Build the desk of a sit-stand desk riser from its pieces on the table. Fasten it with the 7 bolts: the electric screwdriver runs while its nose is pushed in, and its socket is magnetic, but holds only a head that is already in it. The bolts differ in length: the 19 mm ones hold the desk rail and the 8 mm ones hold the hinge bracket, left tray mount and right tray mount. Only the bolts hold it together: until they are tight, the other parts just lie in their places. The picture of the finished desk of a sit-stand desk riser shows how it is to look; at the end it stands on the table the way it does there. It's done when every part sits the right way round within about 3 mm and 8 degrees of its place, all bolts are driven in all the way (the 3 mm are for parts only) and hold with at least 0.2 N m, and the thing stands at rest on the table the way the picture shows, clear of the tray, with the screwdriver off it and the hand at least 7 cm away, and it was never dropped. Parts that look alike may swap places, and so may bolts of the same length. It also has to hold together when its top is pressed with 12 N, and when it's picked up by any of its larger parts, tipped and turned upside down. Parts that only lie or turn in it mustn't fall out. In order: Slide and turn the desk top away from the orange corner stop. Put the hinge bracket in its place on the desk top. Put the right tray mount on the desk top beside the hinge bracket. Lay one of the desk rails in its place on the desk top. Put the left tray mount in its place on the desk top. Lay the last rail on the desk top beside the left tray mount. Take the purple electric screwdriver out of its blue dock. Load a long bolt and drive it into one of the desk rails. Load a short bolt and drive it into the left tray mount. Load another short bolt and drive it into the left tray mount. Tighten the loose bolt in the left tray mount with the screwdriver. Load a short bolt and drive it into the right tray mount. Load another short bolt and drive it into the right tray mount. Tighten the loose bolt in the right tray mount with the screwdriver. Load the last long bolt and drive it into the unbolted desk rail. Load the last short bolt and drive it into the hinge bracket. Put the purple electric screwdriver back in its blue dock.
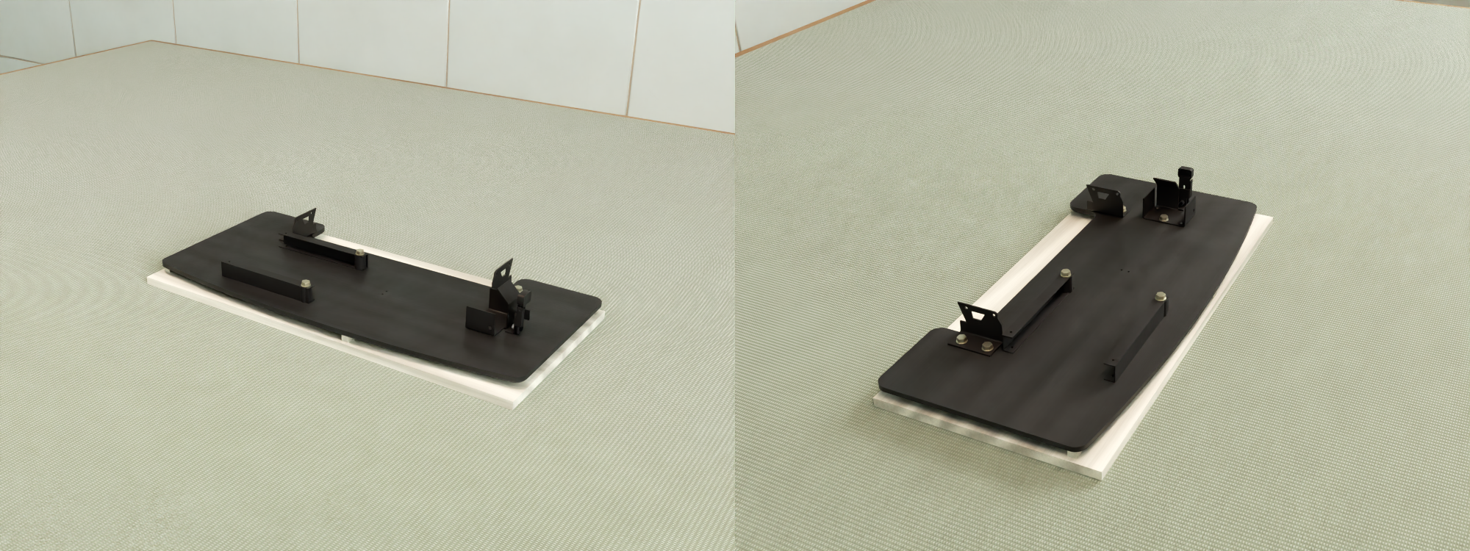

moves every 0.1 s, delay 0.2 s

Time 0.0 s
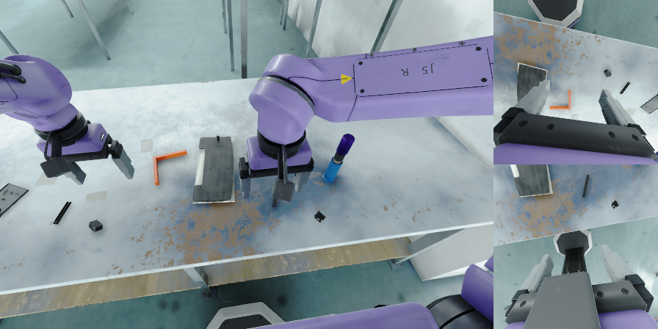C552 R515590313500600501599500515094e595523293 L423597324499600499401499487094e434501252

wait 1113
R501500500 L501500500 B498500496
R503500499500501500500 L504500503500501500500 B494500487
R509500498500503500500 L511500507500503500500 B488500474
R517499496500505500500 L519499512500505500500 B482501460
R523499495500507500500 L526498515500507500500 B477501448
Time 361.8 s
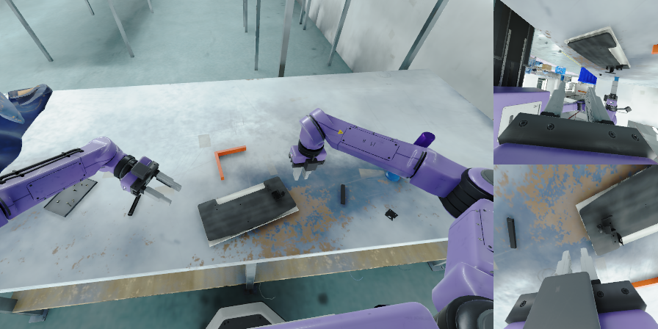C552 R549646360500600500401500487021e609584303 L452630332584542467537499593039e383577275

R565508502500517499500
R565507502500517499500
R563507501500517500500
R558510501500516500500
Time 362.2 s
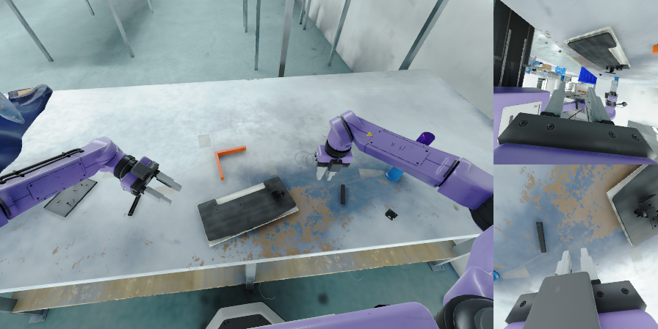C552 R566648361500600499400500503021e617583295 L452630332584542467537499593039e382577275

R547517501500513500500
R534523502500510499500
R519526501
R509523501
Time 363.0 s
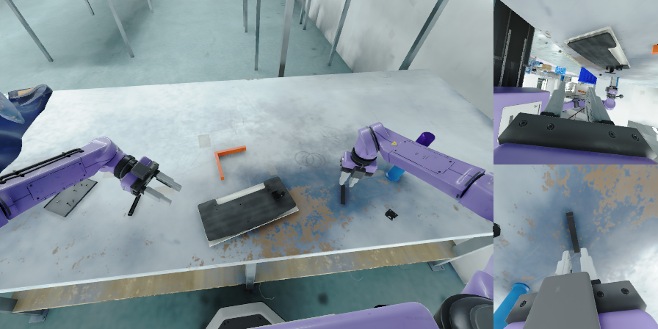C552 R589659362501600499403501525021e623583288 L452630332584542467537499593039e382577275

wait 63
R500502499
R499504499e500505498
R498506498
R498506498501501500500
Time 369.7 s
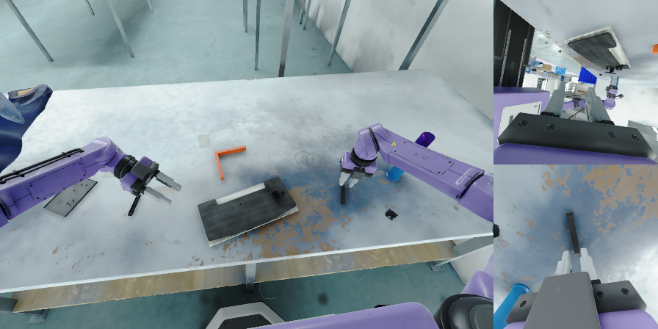C552 R589659362501600499403501525021e623583288 L452630332584542467537499593039e382577275

R498507497
R498507498
R499507498
R499507500
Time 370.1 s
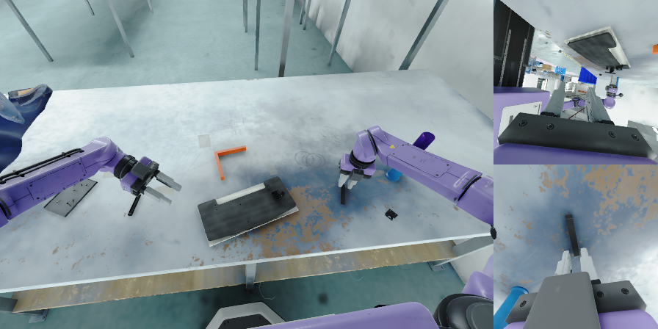C552 R589661361501600500403501526021e623584287 L452630332584542467537499593039e382577275

R500508500
R500508500
hold
hold
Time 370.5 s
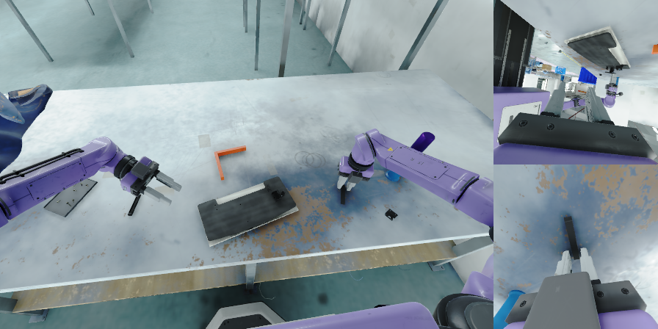C552 R589663361501600500404501526021e622585287 L452630332584542467537499593039e382577275

hold
hold
hold
hold
hold
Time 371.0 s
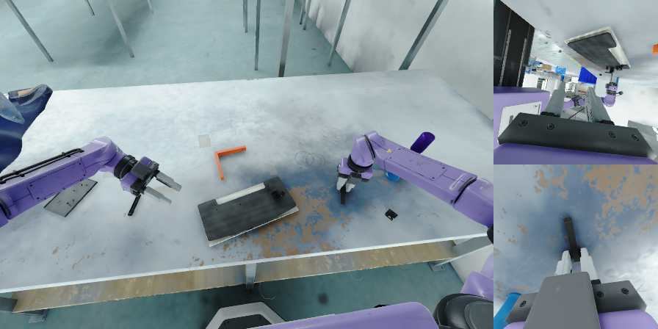C552 R589665361501600500404501526021e622586288 L452630332584542467537499593039e382577275

hold
hold
hold
R500500500500500500479
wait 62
R500495500
R500485500
R499473499499501501500
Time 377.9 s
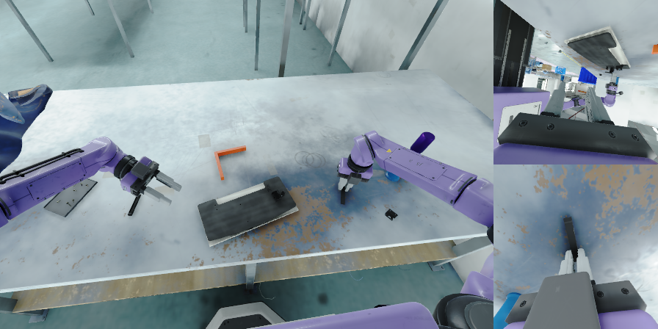C552 R589665361501600500404501526010e622586288 L452630332584542467537499593039e382577275

R496461497497503501500
R488459493493509503500
R477464487488518506500
R466474481483526509500 L503499500503501501477
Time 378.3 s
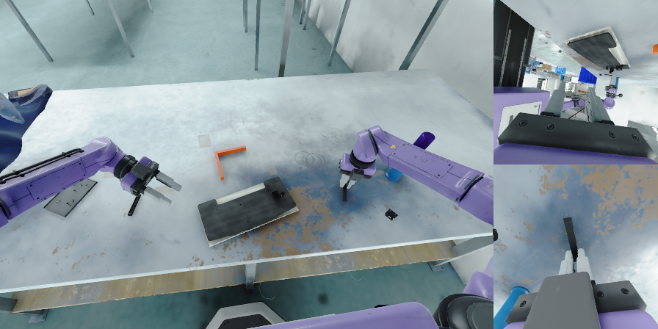C552 R589660361500600500404500527010e623583287 L452630332584542467537499593039e382577275

R459482477479532510500 L509498499508503503500
R455487475477535511500 L519497498516506506500
R453489474476536512500 L530495496524509510500
R453490474476536512500e495512503 L538493495530512513500
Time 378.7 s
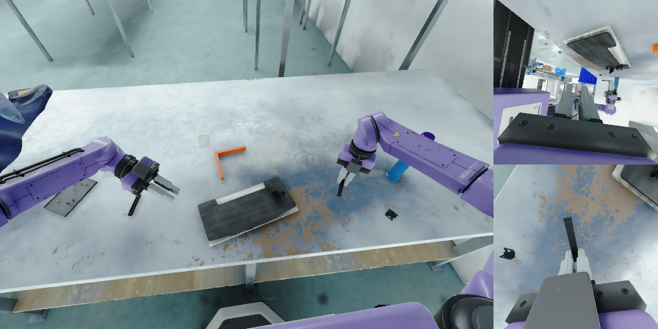C552 R580649356491599486413499549010e622582289 L453630332584543467538497592016e382576275

R453491474476536512500 L543492495535513514500
R453491475476536512500 L544492496537514515500e503482504
R452490476476536512500 L544493498538514515500
R452489477476536513500 L544493499538515515500
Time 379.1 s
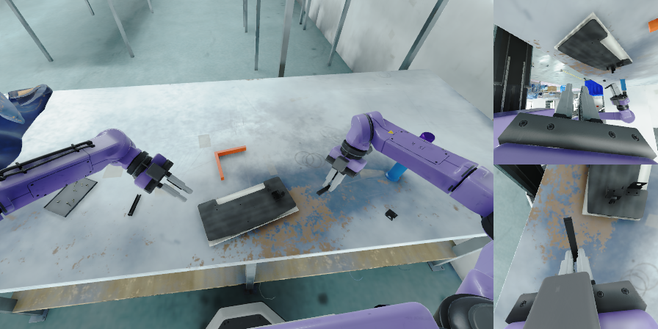C552 R566646349470591470437505578010e620585291 L463629330574562473550478584016e382571275

R451488479476537513500 L544493500538515514500
R452488480476537513500 L545492499538515514500
R452488481476537513500 L545490498539515514500
R453488481476537512500 L545489497539514515500e526469519
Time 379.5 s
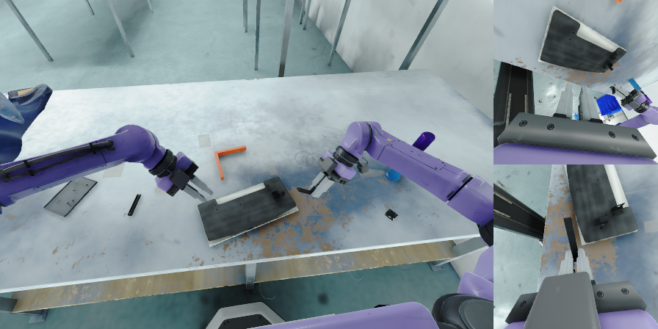C552 R554643342450579465465519592010e621588288 L476627330561579488565460565016e385565278

R453488482476537512500 L544488498539514515500
R454489482476537512500 L545488499538514515500
R454490483476537513500 L546488500537515515500e544471524
R456491484476536513500 L544491502534513513500
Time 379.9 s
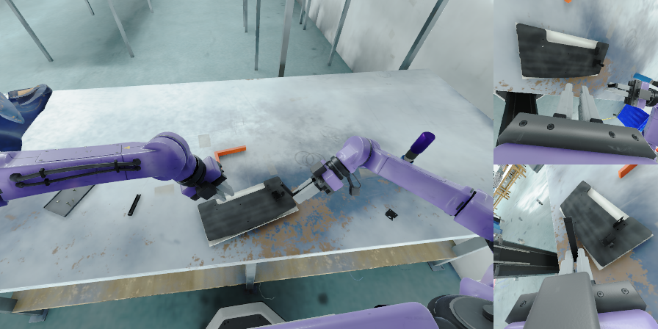C552 R537640336425560473502543590010e624590282 L491623329546587518582451530016e392556284

R457491485477535512500 L541497505530511511500
R463492487480532511500 L533504509523508508500
R470493489484526508500 L524511511
R480495493489518506500 L514513511
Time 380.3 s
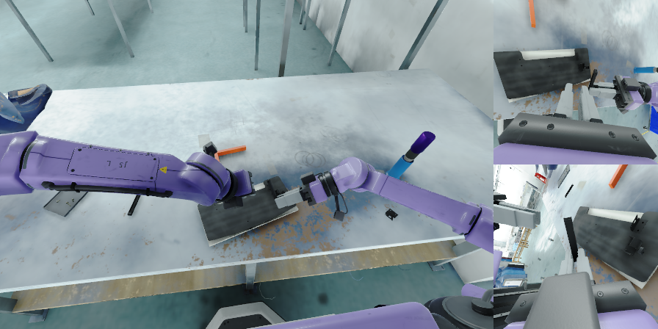C552 R523637330411545491526566570010e627589276 L505620329537582543591459499016e406547292

L507510508
R495498498
R498499499
hold
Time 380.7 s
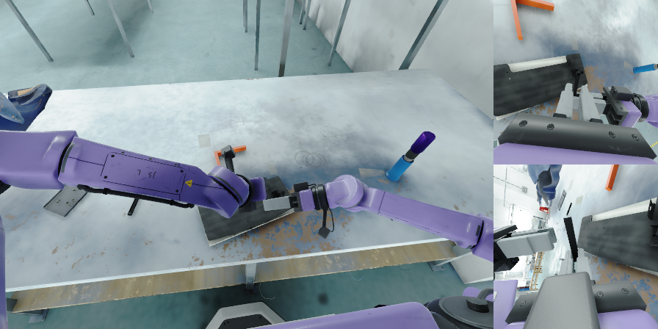C552 R516635327408538506535577553010e628589274 L511623332536578551593463491016e414548296

hold
hold
hold
hold
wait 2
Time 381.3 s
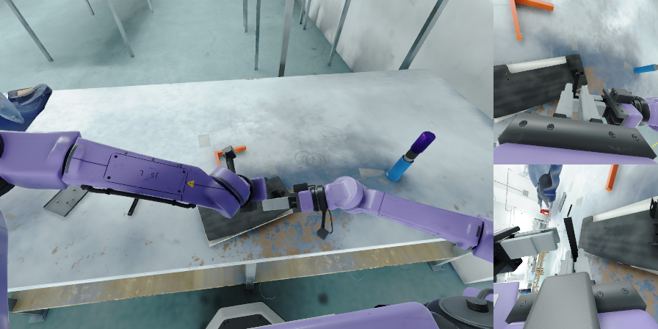C552 R515635327407537507535578552010e628589274 L512624333536578551593463491016e414549296

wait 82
L501501502
L501503503e501505502
L501504504
L502505505500499501500
L502505505
L502506504
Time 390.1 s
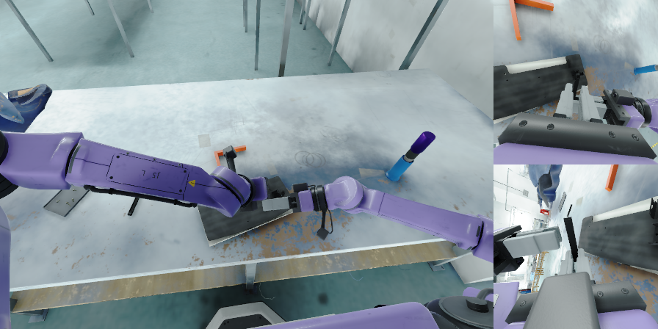C552 R515635327407537507535578552010e628589274 L512625333536578551593463491016e415550296

L502506503
L502506503
L502506504
L503506504
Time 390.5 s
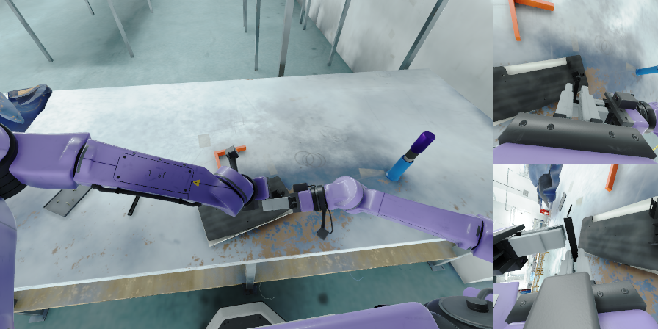C552 R515635327407537507535578552010e628589274 L512626335535578551593464492016e416551297

L503506504
L503505503
hold
hold
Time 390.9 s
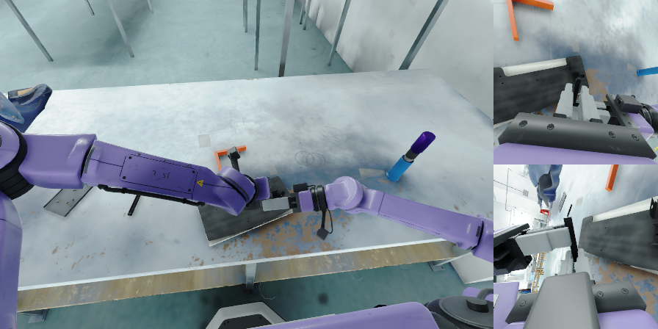C552 R515635327407537507535578552010e628589274 L513629336535578551593464492016e417552298

hold
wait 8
L500499500500500500484
hold
hold
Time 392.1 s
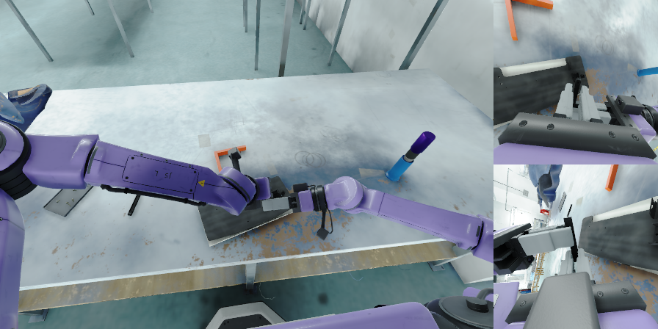C552 R515635327407537507535578552010e628589274 L514629336535578551593464492016e418552299

L500500500
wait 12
R500500500500500500514
R500500500500500500510
hold
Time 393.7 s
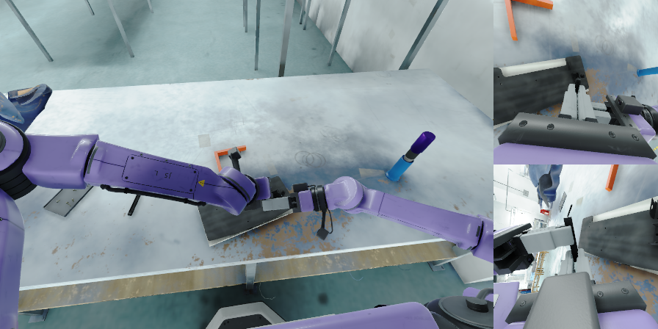C552 R515635327407537507535578552010e628589274 L514629336535578551593464492006e418552298

hold
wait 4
R503499499
R510496499
R518493498
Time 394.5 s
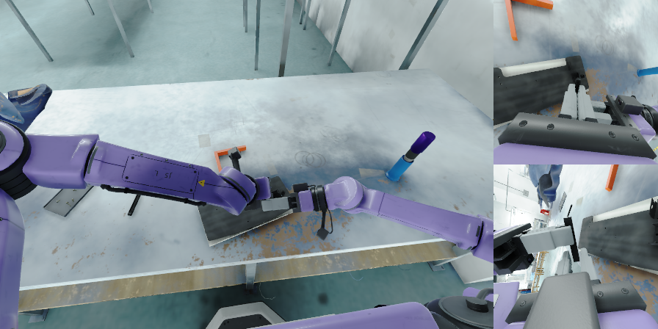C552 R515635327407537507535578552020e628589274 L514629336535578551593464492006e418552299

R527489498
R531487498
R529488498
R522490498500500500500
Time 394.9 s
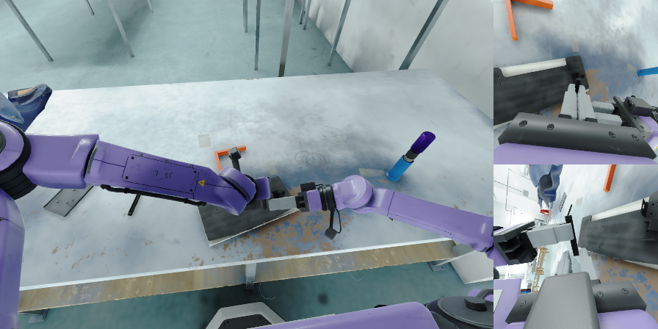C552 R521633326407537507535578552020e630585271 L514629336535578551593464492006e418552298

hold
R506497499
hold
hold
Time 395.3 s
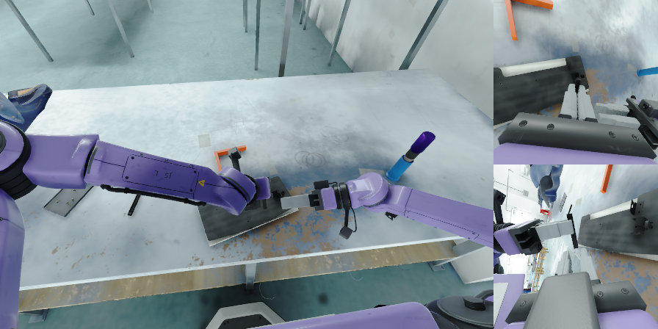C552 R528630326408537507536578552020e632578267 L514629336535578551593464492006e418552299

hold
hold
hold
hold
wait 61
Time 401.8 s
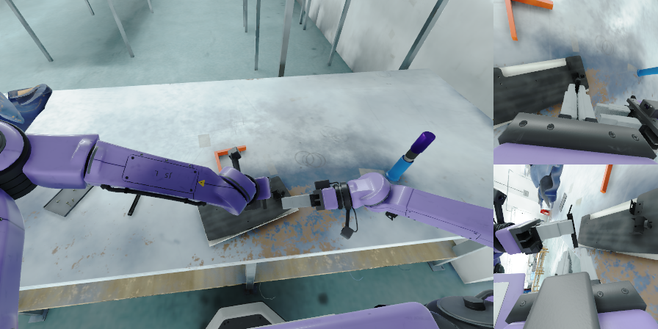C552 R528630326408537507535578552020e633577267 L514629336535578551593464492006e418552299

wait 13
R504501500501499499519 L499501499500502501500
R513503501503495496500 L498503497499507503500
R526506502507489493500 L495506495497514507500e495498498
R541510503511481489500 L491511491495523513500
R554514504515476485500 L488515489493530517500e497496498
R562516505518472482500 L486518486492534519500
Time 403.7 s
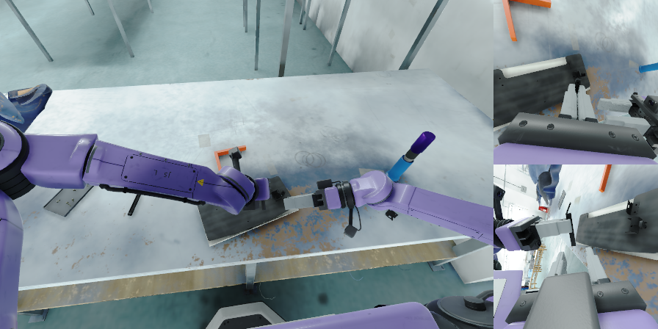C552 R530630326408539505536576554039e633576266 L514630336535579550593466488006e417552298

R567517505519470481500 L485518485491536520500e501504501
R571517506519468480500 L485518485491538521500
R573516506519468479500 L484518485491539521500
R575516508519468479500 L483518485491539521500
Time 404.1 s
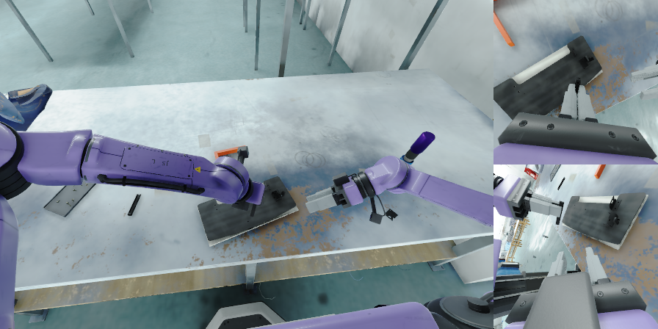C552 R549635328418555489529558576039e633574266 L509635332532589531589482458006e417551298

R576516508519468479500 L482518486491538521500e513512507
R576516507520468479500 L482518486491537521500
R576515507520468479500 L483521488492533519500
R576515507520468479500 L486527491494527515500
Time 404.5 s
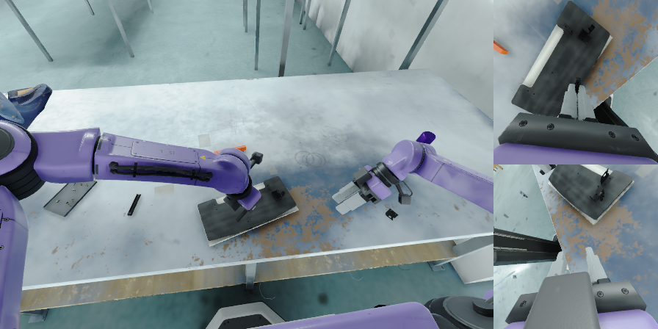C552 R568639330435573479513538592039e633574266 L505640328522597513571494430006e419554299

R575513509520467479500 L489532493496519511500
R574513510519467479500 L493531496
R573513512520468479500 L496525499499505503500e506517504
R572513513520468479500 L498516500
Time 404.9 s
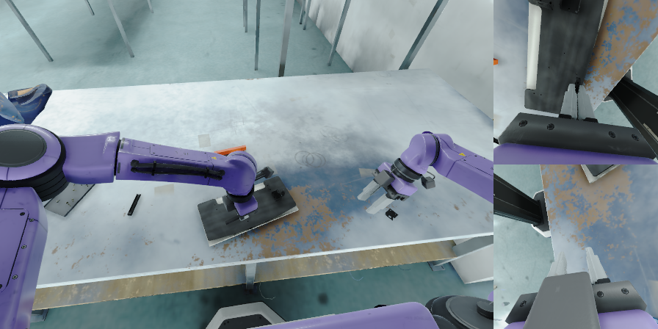C552 R594644333463591479482515597039e633572265 L499648324503600500542498409006e425558302

R567516512518471481500
R555523509515476484500 L500503500
R541528506511482488500
R524530503
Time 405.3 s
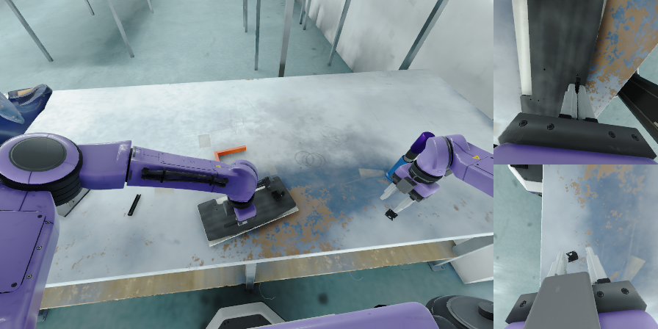C552 R615648336489599491453503588039e634569262 L498655324500600499537499407006e426563303

R512525502
R504517501502498498500
hold
hold
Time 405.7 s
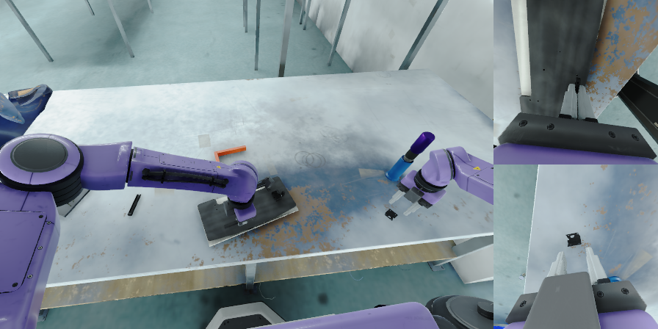C552 R625657338499600499440500580039e634569261 L498656324500600499538499407006e426563303

hold
hold
hold
hold
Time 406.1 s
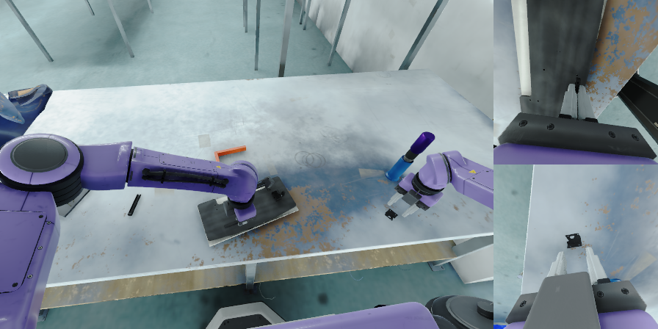C552 R626659338500600500439500579039e634570262 L498656324500600499538499407006e426563303

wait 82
L500501500
L500503500
L500506500
L500507500
L500508500
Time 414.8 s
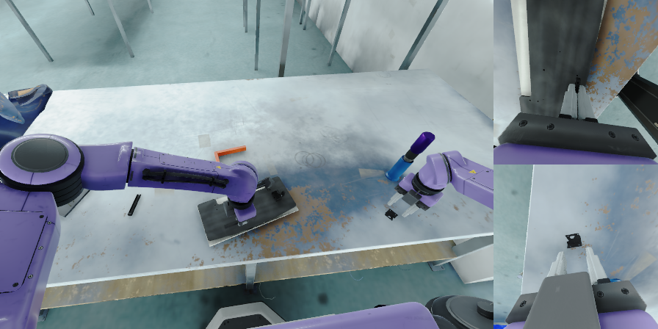C552 R626659338500600500439500579039e634569262 L498656324500600499538499407006e426563303

L500508500500500499500
L499508500
L499508500
L499508500
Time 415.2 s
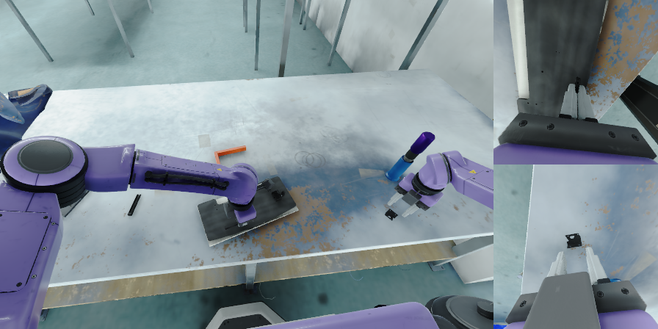C552 R626659338500600500439500579039e634569262 L498659324501600499538499407006e427564303

L500508500
L500507500
L500507500
hold
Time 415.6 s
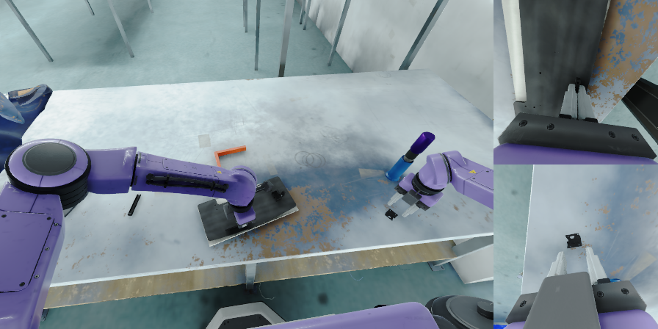C552 R626659338500600500439500579039e634569262 L498661324501600499538498407006e427566303

L500500500
hold
hold
hold
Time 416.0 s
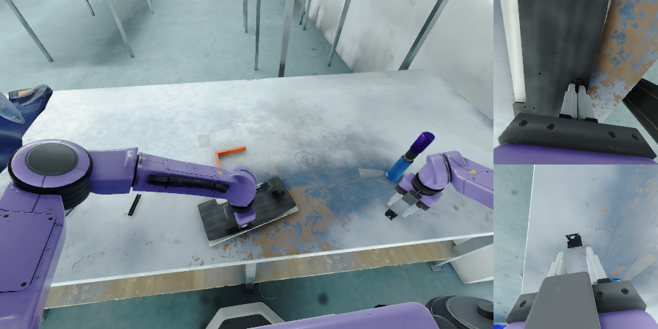C552 R626659338500600500439500579039e634570262 L498662324501600499538499407006e427566304

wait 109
R499501499
R497502498
R496504498
R495504497
